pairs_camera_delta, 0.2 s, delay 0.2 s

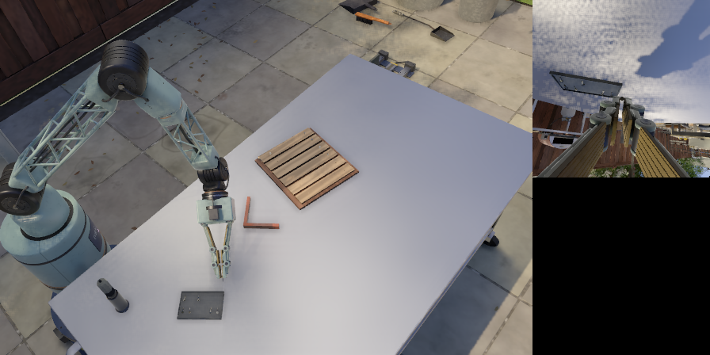R -148 311 1491, 10 99 -12, 99 -11 -6, 6. Base. Camera 1404, -10 -62 -78

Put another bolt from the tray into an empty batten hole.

position x=+34 y=-72 z=+49 rotation rx=+13.9 ry=-0.9 rz=-0.4 grip=-6 | base forward=+0 left=+0 turn_left=+0.0
